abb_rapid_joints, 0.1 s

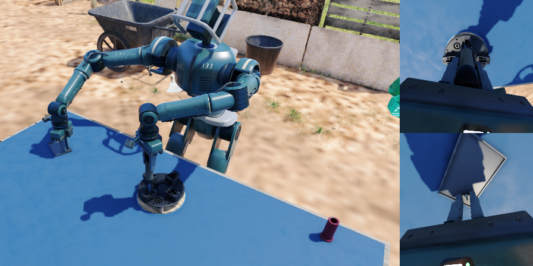R joints 79 59 -106 68 -86 65 81, 495 -459 18, 0 0 -100, -95 -32 0, 15. L joints 105 14 -110 68 -71 81 26, 554 72 213, 1 0 -100, -41 -91 0, 35. Torso joints 377. Base. Camera 1268 615 980, -74 -36 -57, -48 87 7
T_ROB_R: MoveAbsJ [79.2,58.7,-105.7,68.1,-85.8,64.6,80.8], vmax, fine, tool0;
T_ROB_R: g_MoveTo 15.4;
T_ROB_L: MoveAbsJ [104.7,14.3,-110.1,68.3,-70.7,80.5,25.8], vmax, fine, tool0;
T_ROB_L: g_MoveTo 34.6;
Set_torso [376.5];
Set_base [0.0,0.0,0.0];

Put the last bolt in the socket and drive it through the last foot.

T_ROB_R: MoveAbsJ [79.2,58.6,-105.7,68.0,-85.7,64.6,80.7], vmax, fine, tool0;
T_ROB_L: MoveAbsJ [104.4,14.4,-110.3,68.4,-70.8,80.1,25.8], vmax, fine, tool0;
T_ROB_L: g_MoveTo 0.2;
Set_base [0.0,0.2,0.0];
